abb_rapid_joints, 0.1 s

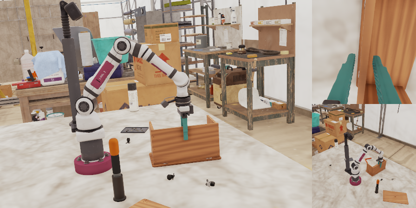R joints 18 32 99 -15 58 -25, 394 -129 124, -1 0 -100, 14 99 0, 30. Camera -60 -1504 608, 23 95 -22, 96 -25 -8
MoveAbsJ [18.3,32.1,98.9,-15.0,57.6,-25.4], vmax, fine, tool0;
g_MoveTo 29.5;

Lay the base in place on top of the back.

MoveAbsJ [18.3,31.7,98.8,-15.2,58.2,-25.6], vmax, fine, tool0;
